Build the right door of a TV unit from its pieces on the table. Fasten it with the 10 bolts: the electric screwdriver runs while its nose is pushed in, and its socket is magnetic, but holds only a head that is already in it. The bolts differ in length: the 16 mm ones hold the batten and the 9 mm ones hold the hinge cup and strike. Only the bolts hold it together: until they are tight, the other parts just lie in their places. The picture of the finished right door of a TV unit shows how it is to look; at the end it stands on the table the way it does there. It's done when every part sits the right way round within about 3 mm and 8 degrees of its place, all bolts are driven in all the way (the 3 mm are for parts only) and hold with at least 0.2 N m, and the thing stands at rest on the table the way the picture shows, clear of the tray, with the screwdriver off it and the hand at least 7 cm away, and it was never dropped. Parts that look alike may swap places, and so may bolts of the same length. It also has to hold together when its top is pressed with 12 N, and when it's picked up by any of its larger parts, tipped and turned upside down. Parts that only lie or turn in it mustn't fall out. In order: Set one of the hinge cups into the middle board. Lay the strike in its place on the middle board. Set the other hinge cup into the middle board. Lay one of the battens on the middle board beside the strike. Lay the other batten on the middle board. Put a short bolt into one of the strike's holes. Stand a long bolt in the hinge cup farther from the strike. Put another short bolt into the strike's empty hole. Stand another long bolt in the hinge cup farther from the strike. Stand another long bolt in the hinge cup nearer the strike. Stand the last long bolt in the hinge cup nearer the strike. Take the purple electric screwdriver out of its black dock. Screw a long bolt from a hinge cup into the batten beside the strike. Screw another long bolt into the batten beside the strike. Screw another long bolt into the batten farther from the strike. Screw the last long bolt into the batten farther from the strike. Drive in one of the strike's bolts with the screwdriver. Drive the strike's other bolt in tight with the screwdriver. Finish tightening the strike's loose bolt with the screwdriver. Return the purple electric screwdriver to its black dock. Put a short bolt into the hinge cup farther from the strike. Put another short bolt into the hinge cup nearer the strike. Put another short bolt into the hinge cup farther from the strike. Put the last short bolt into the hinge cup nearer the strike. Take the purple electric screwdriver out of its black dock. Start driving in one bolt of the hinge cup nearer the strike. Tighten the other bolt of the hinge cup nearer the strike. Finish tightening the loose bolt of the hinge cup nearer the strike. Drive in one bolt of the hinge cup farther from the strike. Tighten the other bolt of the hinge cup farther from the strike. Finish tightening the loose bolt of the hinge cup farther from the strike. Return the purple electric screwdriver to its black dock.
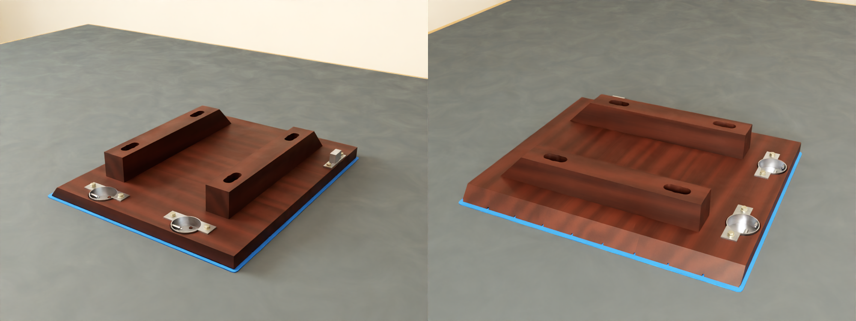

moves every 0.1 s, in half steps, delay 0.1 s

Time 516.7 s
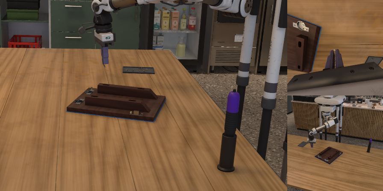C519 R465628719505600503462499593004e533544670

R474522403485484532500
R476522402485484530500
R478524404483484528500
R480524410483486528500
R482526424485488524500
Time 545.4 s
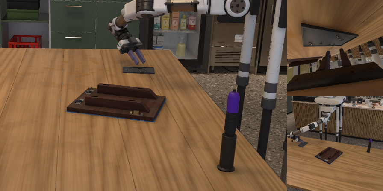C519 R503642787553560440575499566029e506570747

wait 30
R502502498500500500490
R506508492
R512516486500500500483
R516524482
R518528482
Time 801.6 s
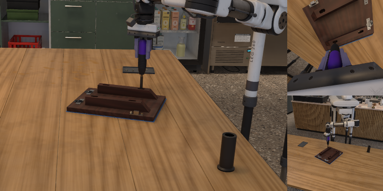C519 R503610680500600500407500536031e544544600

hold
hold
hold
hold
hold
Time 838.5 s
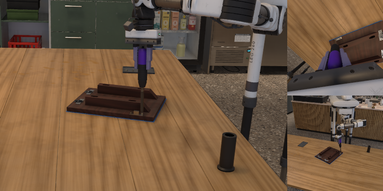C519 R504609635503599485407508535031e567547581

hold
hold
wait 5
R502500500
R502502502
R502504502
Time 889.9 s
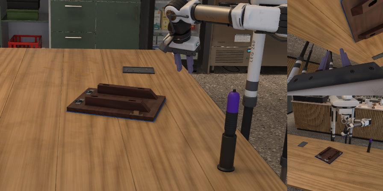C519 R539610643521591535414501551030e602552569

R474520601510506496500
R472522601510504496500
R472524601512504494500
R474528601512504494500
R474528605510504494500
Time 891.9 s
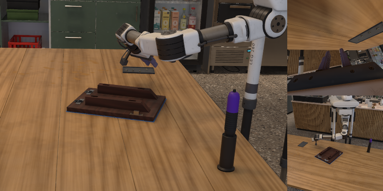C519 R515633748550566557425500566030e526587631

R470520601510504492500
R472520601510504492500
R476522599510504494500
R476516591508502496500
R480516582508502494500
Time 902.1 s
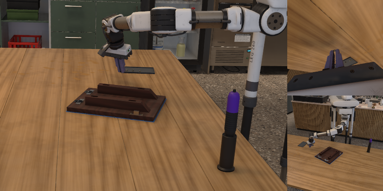C519 R482641741516594531411500547006e520568648

R454494411468484515500
R454494413468484513500
R454494413466484511500e502458504
R456496411466484511500
R456496411468486511500
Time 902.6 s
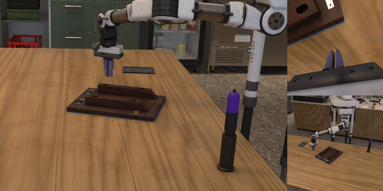C519 R469640717502600505406501533006e520557645

R456498415468486509500
R458502423470486507500
R465510435474488507500
R479520456482492504500
R492526478
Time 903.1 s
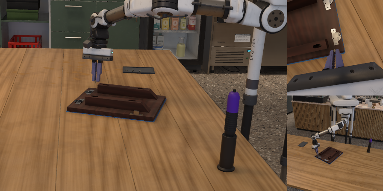C519 R458640696496597478402501521006e520553648

R498522494
hold
hold
hold
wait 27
R500500500498500500500
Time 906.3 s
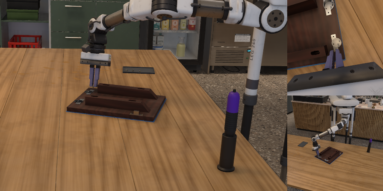C519 R457644693495597474402500519006e520555649

R498502500498500502500
R496504502496500506500
R496504502496500508500
R496504502496500506500
R496504500
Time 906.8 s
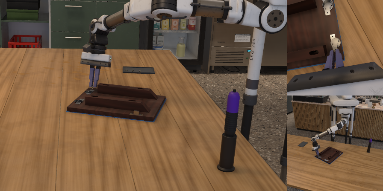C519 R457645694492596472402497519006e520555650

R498504500
R500504500
hold
R500502500
R500502500
hold
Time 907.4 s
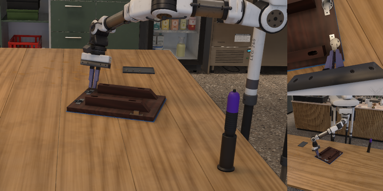C519 R456646694491595471402496519006e520555651

hold
hold
R498500498
hold
R500502498
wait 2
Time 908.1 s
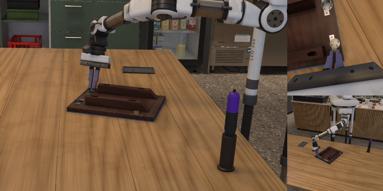C519 R456646693491595471402496519006e520556651

hold
R500502502
hold
R500502500
R500502500
R500502500
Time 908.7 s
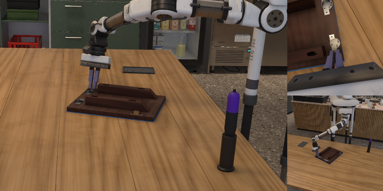C519 R456646693491595471402496519006e520556651

R500502500
R500502500
R500504500
hold
hold
hold
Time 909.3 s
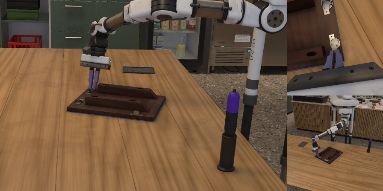C519 R456647693491595471402496519006e520556651

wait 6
R500504500500500500514
R500504500500500500512
hold
hold
hold
hold
hold
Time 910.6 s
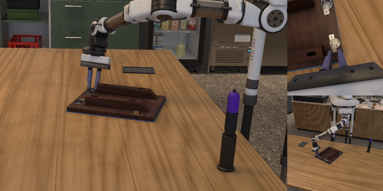C519 R456647693491595471402496519018e520556651

hold
hold
hold
hold
hold
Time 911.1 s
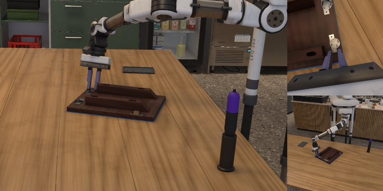C519 R456647693491595471402496519018e520556651

hold
hold
hold
hold
hold
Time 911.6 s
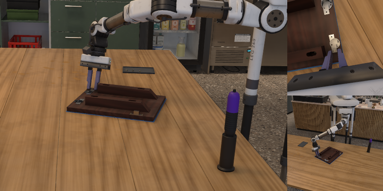C519 R456647693491595471402496519018e520556651

hold
hold
hold
hold
hold
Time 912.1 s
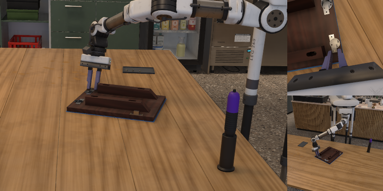C519 R456647693491595471402496519018e520556651

hold
hold
hold
hold
hold
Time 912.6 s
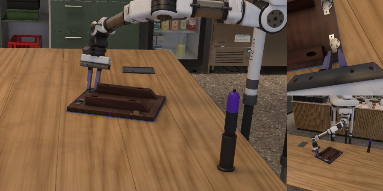C519 R456647693491595471402496519018e520556651

hold
hold
hold
hold
hold
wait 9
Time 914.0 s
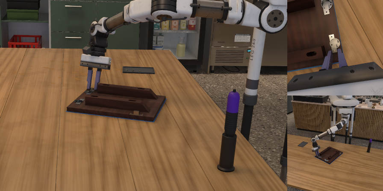C519 R456647693491595471402496519018e520556651

hold
hold
hold
hold
hold
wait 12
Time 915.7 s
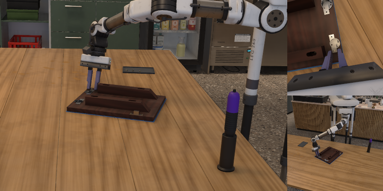C519 R456647693491595471402496519018e520556651

hold
hold
hold
hold
hold
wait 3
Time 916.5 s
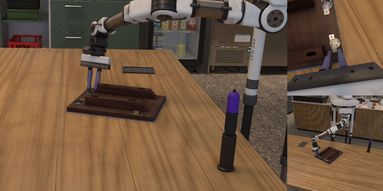C519 R456647693491595471402496519018e520556651

hold
hold
hold
hold
hold
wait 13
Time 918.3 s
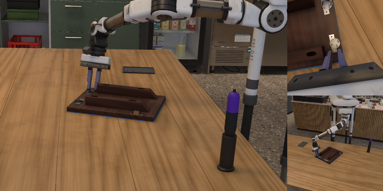C519 R456647693491595471402496519018e520556651

hold
hold
hold
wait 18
R500496500
R500482502
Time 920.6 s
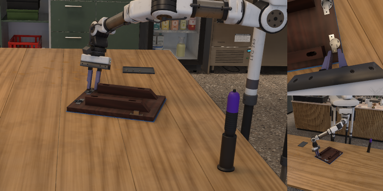C519 R456647693491595471402496519018e520556651

R500460504
R500440500
R498436496
R498450496
R500468500
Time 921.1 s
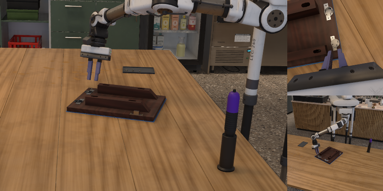C519 R456636693491595471402496519018e520550649

R500486500
hold
hold
hold
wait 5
B499498500
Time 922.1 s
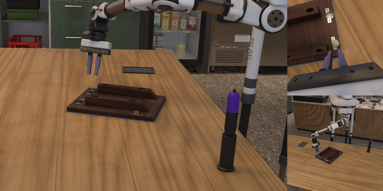C519 R456632693491595471402496519018e521548649

B498494500
B497490500
B497486500
B495483500
B494480500
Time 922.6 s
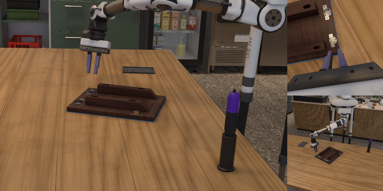C519 R455632698491595471402496519018e520548653

B493476500
B493473500
B492470500
B491467500
B490465500
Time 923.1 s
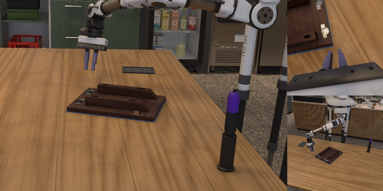C519 R451632712491595471402496519018e516548665

B489462500
B488460500
B488458500
B488457500
B487456500
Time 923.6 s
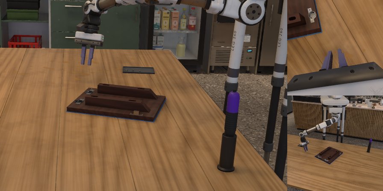C519 R445632732491595471402496519018e510548686

B487455500
B487454500
B487453500
B487453500
B487453500
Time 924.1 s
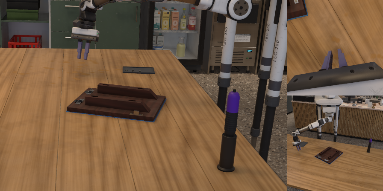C519 R438632756491595471402497519018e504548709

B487454500
B487455500
B487456500
B488457500
B488459500
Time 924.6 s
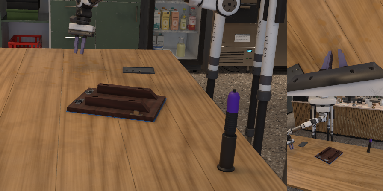C519 R431632780491595471402496519018e497548733

B489461500
B489463500
B490465500
B491468500
B492471500
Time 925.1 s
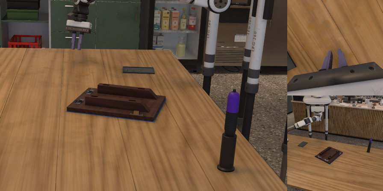C519 R426632800491595471402497519018e491548753

B493475500
B494478500
B495481500
B495484500
B496488500
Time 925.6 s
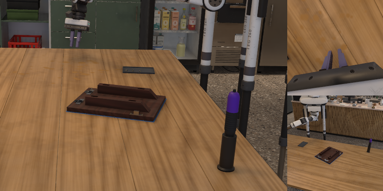C519 R422632811491595471402497519018e487548766

B498492500
B499496500
hold
hold
hold
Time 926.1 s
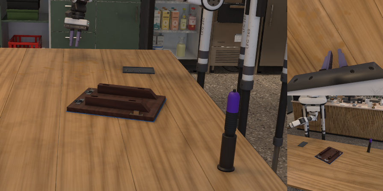C519 R422632814491595471402497519018e486548770

hold
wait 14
R500500500500500500512
R506500496504498500500
R518502492510494498500
R532504481518488498500
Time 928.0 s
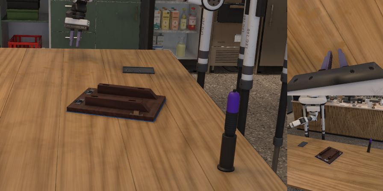C519 R422632814491596473402496518027e486548769

R543506473526484495500
R551506469530482495500
R557506469532480497500
R559508471534480497500
R559508469534480499500
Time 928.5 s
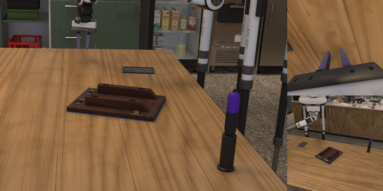C519 R435634807496600496400496502030e492546748

R559510471534480499500
R561512473532480501500
R559512473532478501500
R557510471532478503500
R555508471532480505500
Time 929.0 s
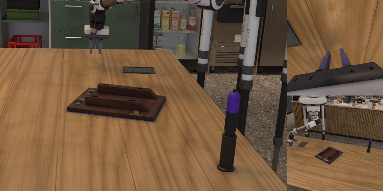C519 R450636800493597524402497482030e506548722

R557508471532480507500
R559506469532480507500
R559508469532480509500
R557508469532480509500
R555508473530480511500
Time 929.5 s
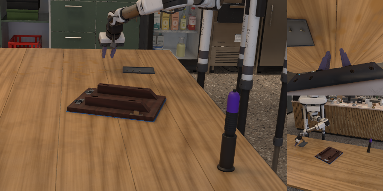C519 R465638792479585548407498464030e530555701

R555510473530480513500
R557510473528480513500
R557508471528480513500
R557508473528480515500e632544485
R557508473528480517500
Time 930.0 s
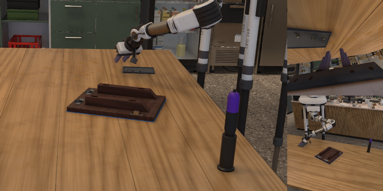C519 R480640784460567563415499447030e561567690

R555506473526480517500
R545506475520482516500
R534506481514488512500
R518504492508494506500
R506502498504498502500
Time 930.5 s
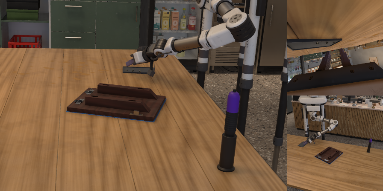C519 R491642778442548566425500434030e594579693

hold
hold
hold
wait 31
R500502500500500500490
R496510506500498500500e486502496
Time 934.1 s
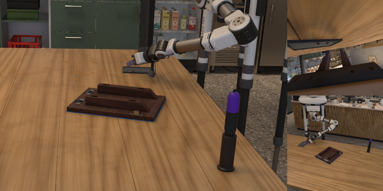C519 R492642778442547567425500434030e597582694

R490518512500496500483e476510495
R484524516e480532502
R480526516500498500500e492556514
R482524514500498500500
R488516510
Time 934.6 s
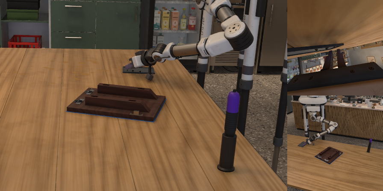C519 R488647782440547565426500433013e594588695

R492510508
R494508506
R496506504
hold
hold
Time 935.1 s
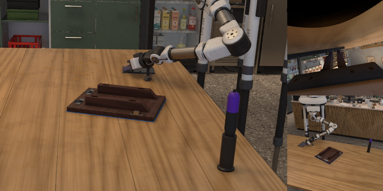C519 R486649783440547565426500432013e592594696

hold
hold
hold
hold
hold
hold
hold
hold
hold
hold
hold
hold
R500500500500500500487
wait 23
R500494500
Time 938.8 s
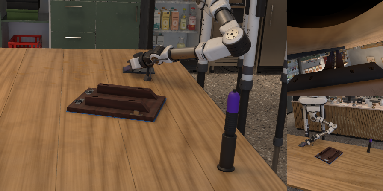C519 R486649783440547565426500432006e592594696

R500480498
R496466484496502496500
R487458462492508492500
R477456442486514488500e461414469
R468462427482516486500
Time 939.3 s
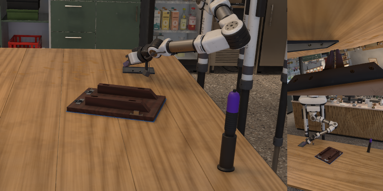C519 R485642778444552565424500435006e590586693

R466468417480518484500
R466472413478520484500
R466472413478520484500
R464472413476518485500
R466470413476518487500
